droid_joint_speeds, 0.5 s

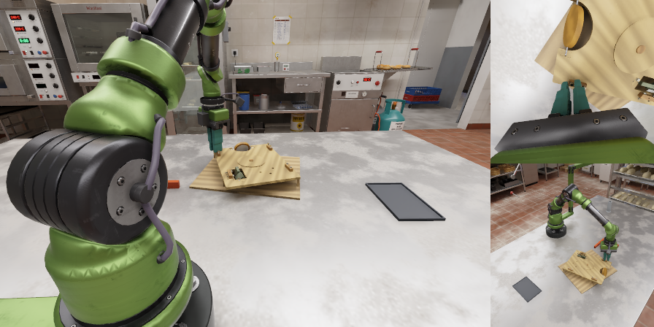R joints 22 44 26 83 -40 67 -138, 498 -48 58, 0 0 -100, -79 -62 0, 11. Camera -174 -122 314, 90 -2 -43, -3 -100 -1

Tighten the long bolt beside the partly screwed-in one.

[0.00, 0.00, 0.00, 0.00, 0.00, 0.00, 0.00, 0.96]
